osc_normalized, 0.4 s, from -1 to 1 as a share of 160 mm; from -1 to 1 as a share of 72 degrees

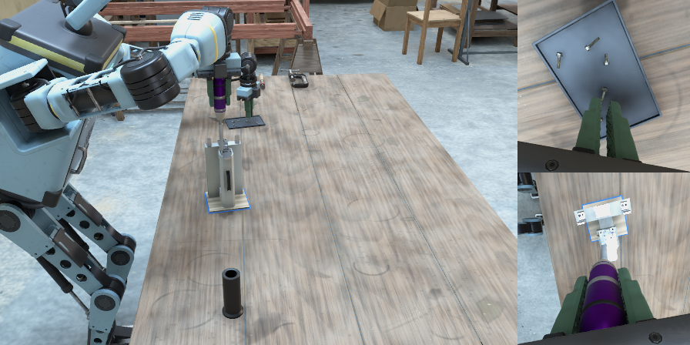R 475 -105 337, -1 0 -100, 99 17 -1, 32. L 562 507 41, 1 0 -100, 47 88 0, 8. Base. Camera 533 -1383 831, 3 87 -49, 100 -4 -1

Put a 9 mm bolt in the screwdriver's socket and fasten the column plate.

[0.002, 0.000, -0.019, 0.000, 0.000, 0.000, 1.00, 0.001, 0.002, -0.002, 0.000, 0.000, 0.000, 0.83, 0.000, 0.000, 0.000]
